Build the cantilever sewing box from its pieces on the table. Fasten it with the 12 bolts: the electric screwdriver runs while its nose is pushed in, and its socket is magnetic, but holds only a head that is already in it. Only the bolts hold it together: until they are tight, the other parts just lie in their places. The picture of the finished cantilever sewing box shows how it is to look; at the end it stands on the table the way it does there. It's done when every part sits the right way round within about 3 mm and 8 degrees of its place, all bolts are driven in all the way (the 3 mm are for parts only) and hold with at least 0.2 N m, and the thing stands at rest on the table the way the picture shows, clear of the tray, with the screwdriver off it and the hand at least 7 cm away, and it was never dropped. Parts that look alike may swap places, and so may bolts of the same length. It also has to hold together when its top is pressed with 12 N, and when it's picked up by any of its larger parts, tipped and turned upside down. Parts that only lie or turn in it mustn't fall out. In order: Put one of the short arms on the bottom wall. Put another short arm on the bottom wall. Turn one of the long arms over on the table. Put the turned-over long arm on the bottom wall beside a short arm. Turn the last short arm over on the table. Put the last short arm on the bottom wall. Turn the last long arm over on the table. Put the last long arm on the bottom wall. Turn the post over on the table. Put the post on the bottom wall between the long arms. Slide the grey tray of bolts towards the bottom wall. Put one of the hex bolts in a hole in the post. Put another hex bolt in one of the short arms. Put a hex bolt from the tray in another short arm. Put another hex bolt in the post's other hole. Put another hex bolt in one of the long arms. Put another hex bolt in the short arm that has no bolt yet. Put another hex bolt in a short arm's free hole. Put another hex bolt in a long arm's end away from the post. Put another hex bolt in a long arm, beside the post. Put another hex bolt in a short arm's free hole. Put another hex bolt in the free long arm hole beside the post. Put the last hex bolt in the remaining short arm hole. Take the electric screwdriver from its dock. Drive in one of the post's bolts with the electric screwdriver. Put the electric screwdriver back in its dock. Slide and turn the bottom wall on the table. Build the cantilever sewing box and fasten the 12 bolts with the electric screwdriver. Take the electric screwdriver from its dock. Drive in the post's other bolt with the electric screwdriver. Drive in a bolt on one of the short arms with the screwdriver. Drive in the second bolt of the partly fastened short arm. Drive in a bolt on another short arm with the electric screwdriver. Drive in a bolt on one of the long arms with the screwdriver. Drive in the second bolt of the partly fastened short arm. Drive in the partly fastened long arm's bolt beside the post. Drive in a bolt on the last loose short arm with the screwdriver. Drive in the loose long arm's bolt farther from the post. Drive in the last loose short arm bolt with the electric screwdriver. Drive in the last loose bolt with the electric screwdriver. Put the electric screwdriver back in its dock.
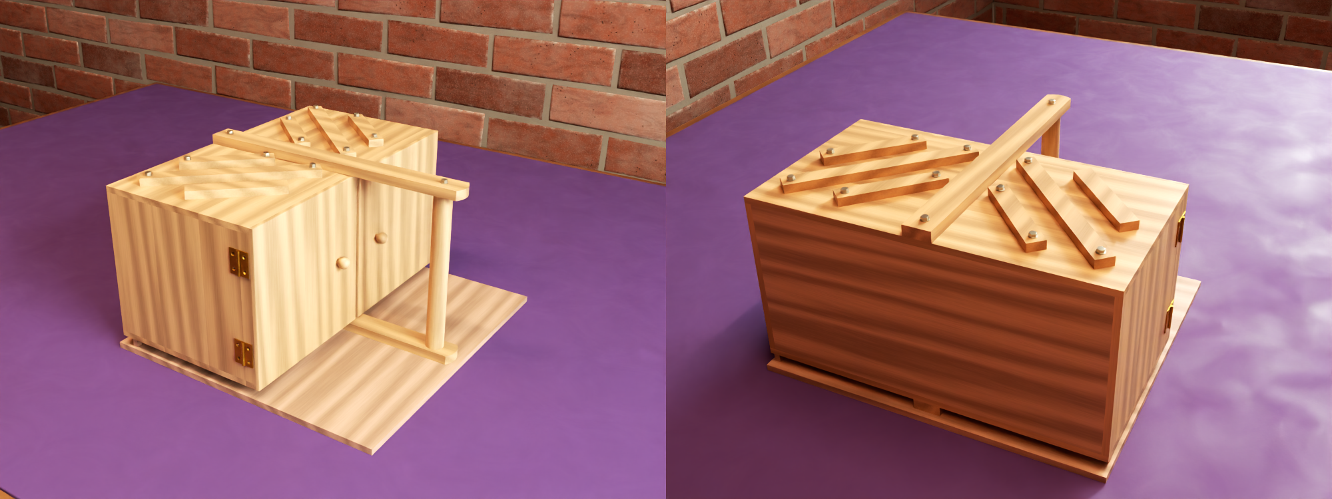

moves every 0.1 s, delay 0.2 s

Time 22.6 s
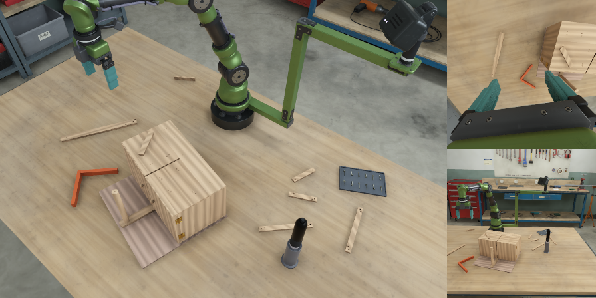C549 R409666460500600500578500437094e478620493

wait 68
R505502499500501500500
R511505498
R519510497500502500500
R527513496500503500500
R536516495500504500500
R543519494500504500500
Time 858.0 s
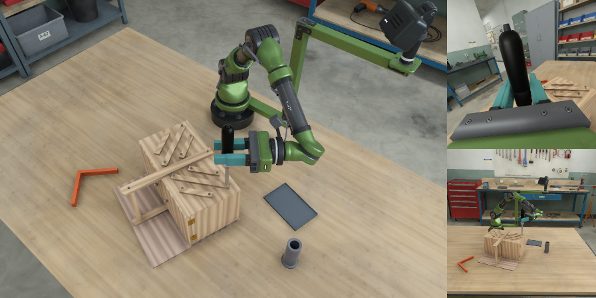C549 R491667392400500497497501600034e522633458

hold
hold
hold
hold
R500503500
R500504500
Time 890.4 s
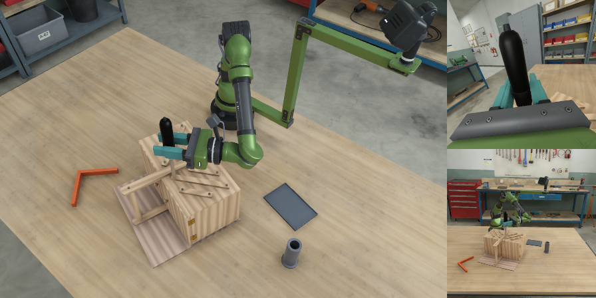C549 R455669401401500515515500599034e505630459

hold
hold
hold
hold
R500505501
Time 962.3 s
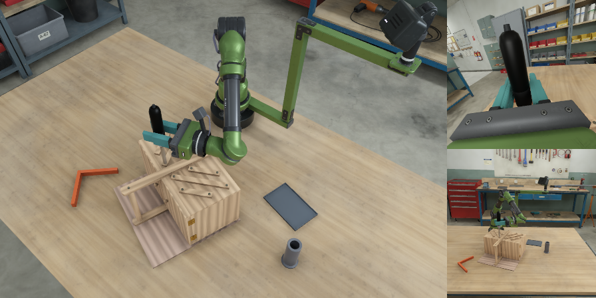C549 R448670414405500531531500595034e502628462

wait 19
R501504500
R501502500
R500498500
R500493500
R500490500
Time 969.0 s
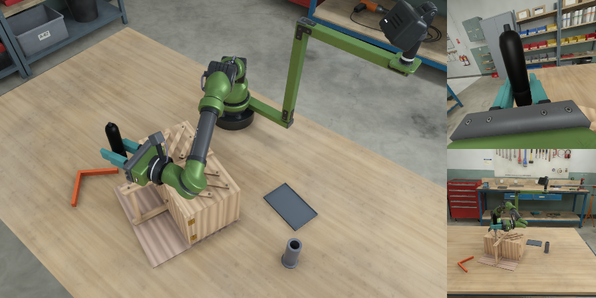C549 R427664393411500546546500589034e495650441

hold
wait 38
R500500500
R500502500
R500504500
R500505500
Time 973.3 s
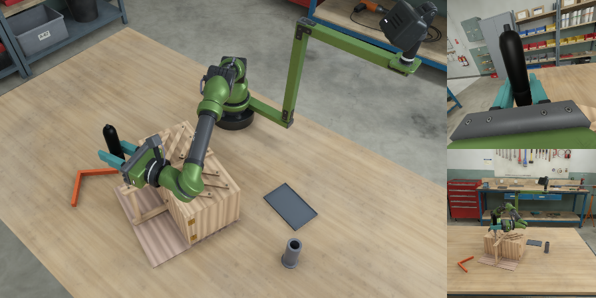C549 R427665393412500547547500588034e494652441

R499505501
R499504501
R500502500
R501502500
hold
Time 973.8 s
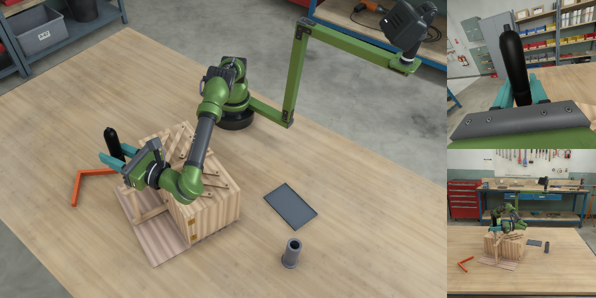C549 R426667393412500547547500588034e494652440

R500502500
R500502500
R500503501
R500504501
R500505500
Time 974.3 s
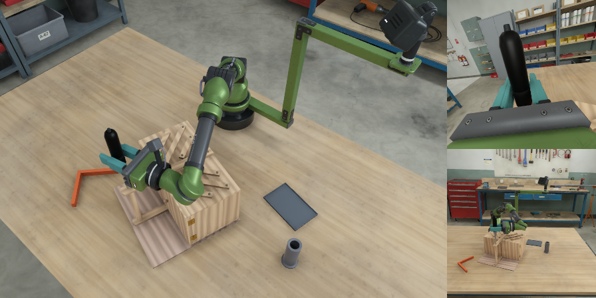C549 R426668393412500547547501588034e494652440

R500506500501500500500
R500506500
R500506501
R500507501
R500506501
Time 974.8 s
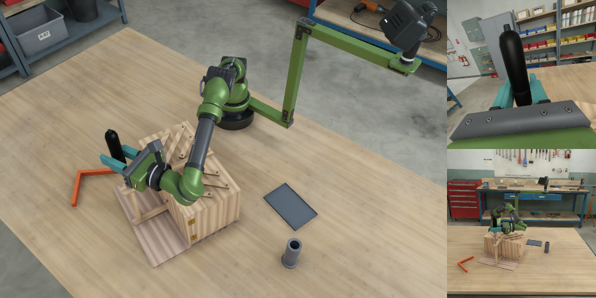C549 R426669393411499547547501589034e494652440

R500507501
R500507501
hold
hold
hold
hold
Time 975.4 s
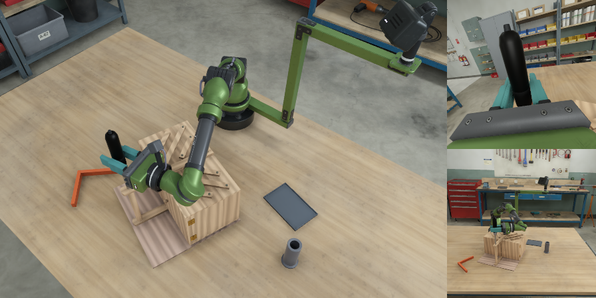C549 R426669393411499547547501589034e494652440

hold
hold
hold
hold
hold
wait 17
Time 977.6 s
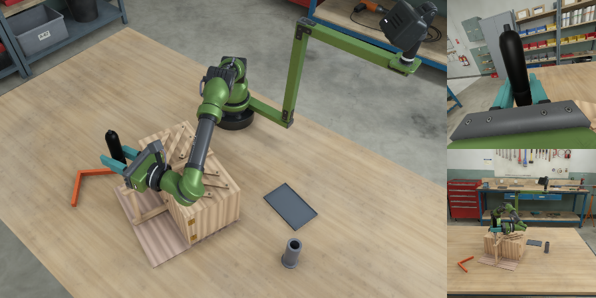C549 R426669393411499547547501589034e494652440

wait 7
R500505501
R500503501
R500500501
R500498501
R500497500
R500496500
R500493500
R500492500
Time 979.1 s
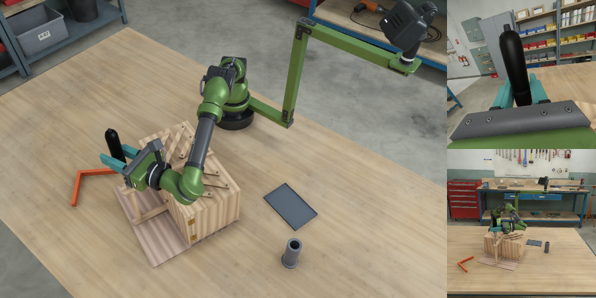C549 R426668393412499547547501588034e494652440

R500495500
R500497500
hold
hold
hold
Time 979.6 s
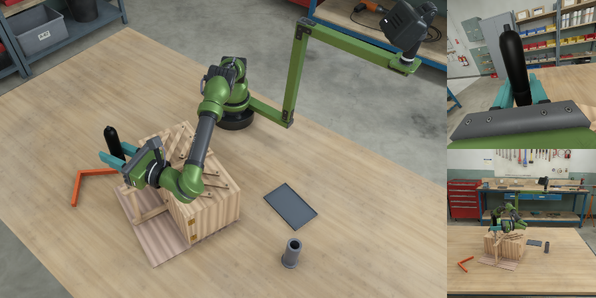C549 R426666393412499547547500588034e495652441

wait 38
R500499500
R500496500
R501492499500499500500
R504488498500497500500
R509485495500493500500
R517483492500488500500e505476517
R525484488500483500500
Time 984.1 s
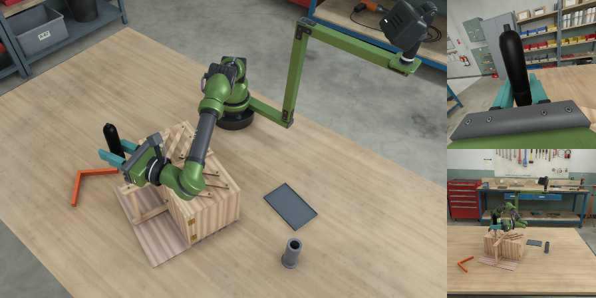C549 R427663393411499545545500589034e495650442

R533488485499480500500
R540494483500479500500
R544497482500481500500
R545498481500482500500
R546500482500483500500
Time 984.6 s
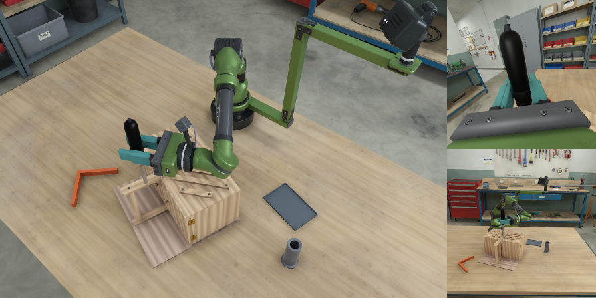C549 R444656385401499511511500599034e502635454

R547502482500484500500e510494507
R547504483500485500500
R547505483500486499500
R547505481500486500500
R547506481500486500500
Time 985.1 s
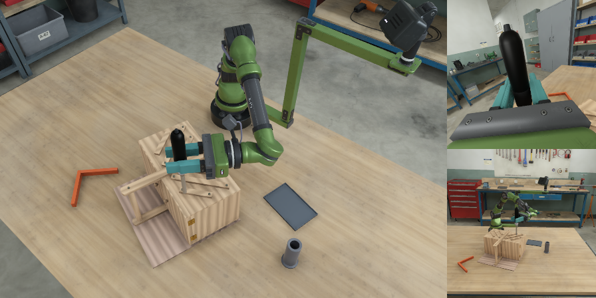C549 R470657376402499481481500598034e509632458

R548507483500486500500e510503498
R549509484500485500500
R548509484500485500500
R548509484500485500500
R548510484500485500500
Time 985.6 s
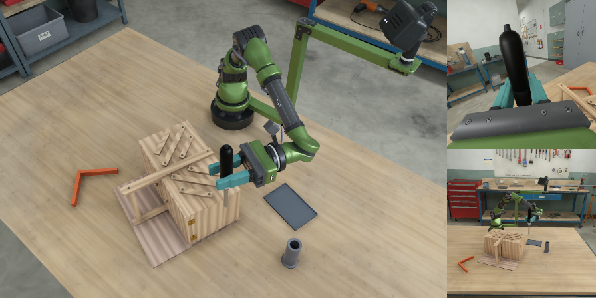C549 R496661366411499455455500589034e516634456

R548511484500484500500e507507494
R548512484500482500500
R546515484500481500500
R544519485500479500500
R538522486500480500500
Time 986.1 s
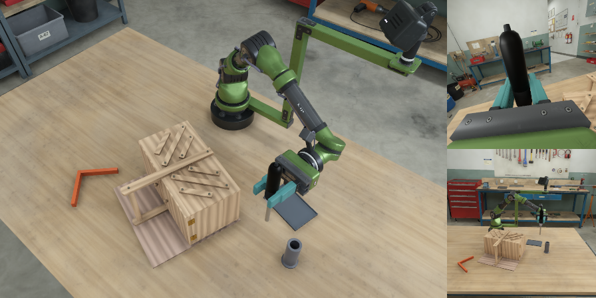C549 R523667358428499430430501572034e520637454

R530525489501483500500
R521525493501487500500
R511525498500492500500e497508492
R504520500
R500514500500499500500
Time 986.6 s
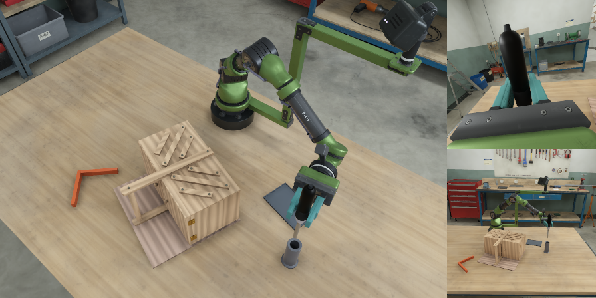C549 R539679352452499412412500548034e521640451

R500507500
hold
hold
hold
hold
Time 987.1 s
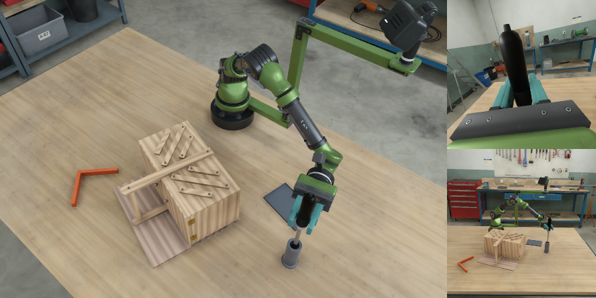C549 R540686352455499411411500545034e521643449

R499501500
R499504500
R500509500
R500516501
R500521501
R500524500
R500525499
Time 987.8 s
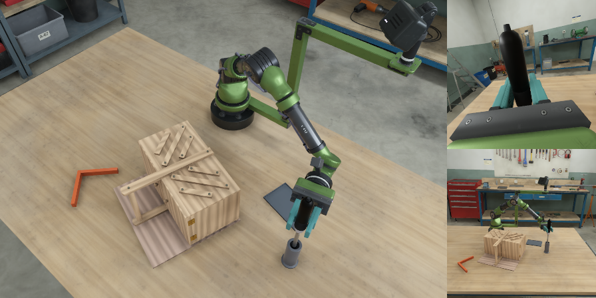C549 R540692352455499411411500545034e522646447

R500525500
R500522501e501513492
R499518501
R499515500
R500511500
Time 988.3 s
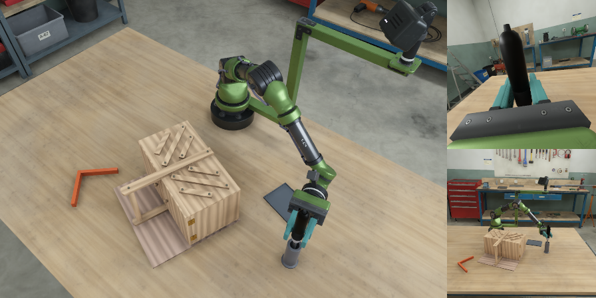C549 R540705352455499411411500545034e524653442

R501508500
R501507500
R500507500
R500507499
R500506499
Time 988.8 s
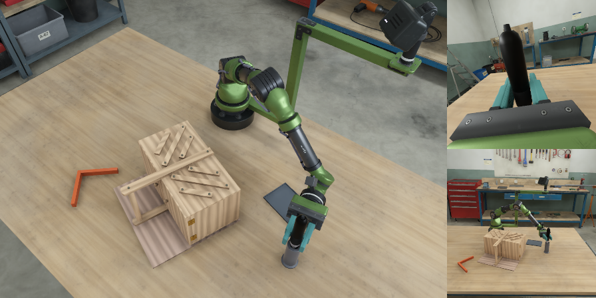C549 R540710352455499411411500545034e525656441

R500504500
hold
R499502500
hold
hold
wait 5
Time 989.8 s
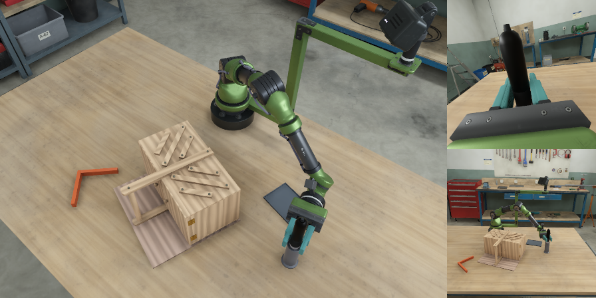C549 R540712352455499411411501545034e526657440

R499502501500500500520
hold
hold
R500500500
hold
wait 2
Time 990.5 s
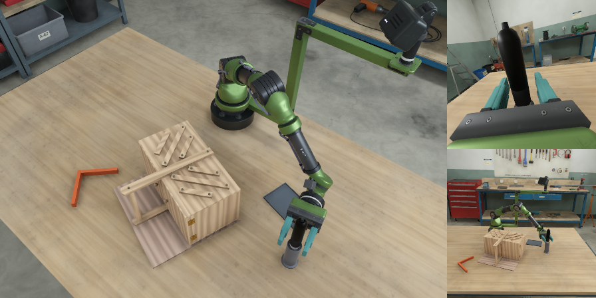C549 R540712352455499411411501545054e526657440

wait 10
R501500501
R502499504
R505498509
R508498514
R511498518501500500500
R515498521502500499500
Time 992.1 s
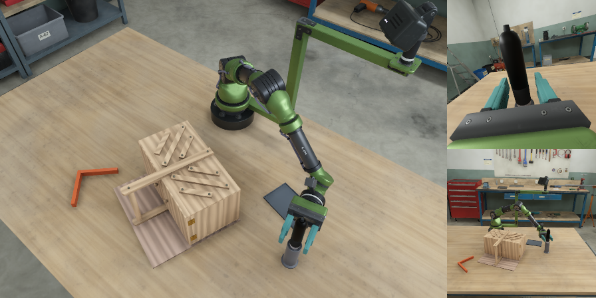C549 R541712355455499411411501545054e527656442

R520500523504500498500e506493507
R526501520507500497500
R531502516510500495500
R539503511513500493500
R543503507514500492540e506507498
